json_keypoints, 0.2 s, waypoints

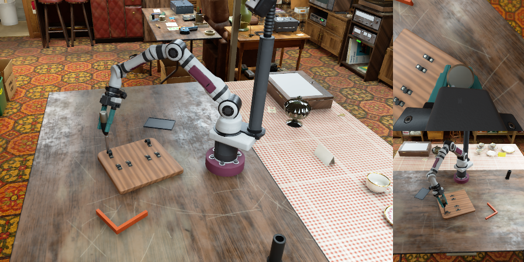R 240 -462 154, 49 1 -87, -1 -100 -1, 32. Camera 1142 506 932, -74 -42 -52, -51 86 3
{"arm": {"points": [180.7, -462.4, 258.1, 240.1, -435.8, 154.0, 239.8, -487.6, 153.5]}}

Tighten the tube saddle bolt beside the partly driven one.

{"arm": {"points": [180.8, -462.0, 255.3, 240.6, -452.4, 151.2, 240.5, -472.4, 151.3]}}
